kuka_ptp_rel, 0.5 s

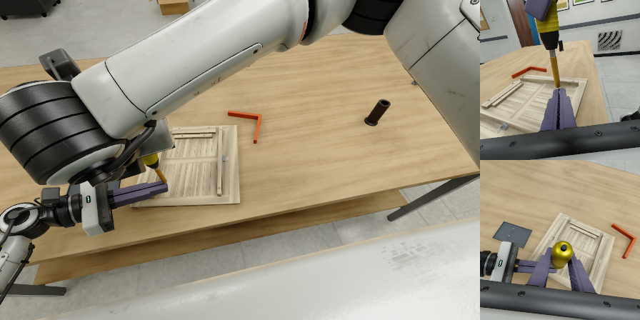R joints 108 -6 -98 106 -113 84 -74, 424 121 226, 61 11 -79, 18 -98 -1, 32. L joints -3 40 -10 102 -69 61 -82, 416 132 80, 25 -93 -27, -97 -26 0, 2. Torso joints 342. Base. Head -12 55. Camera 141 -15 540, 56 -12 -82, -21 -98 0

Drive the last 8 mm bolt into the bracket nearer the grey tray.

R: PTP_REL {A1 0.08, A2 0.27, A3 -0.11, A4 0.31, A5 0.11, A6 0.13, A7 -0.14}
R: GRIP(0.0)
L: PTP_REL {A1 -0.05, A2 -0.16, A3 0.06, A4 -0.29, A5 0.33, A6 0.17, A7 -0.21}
L: GRIP(0.0)
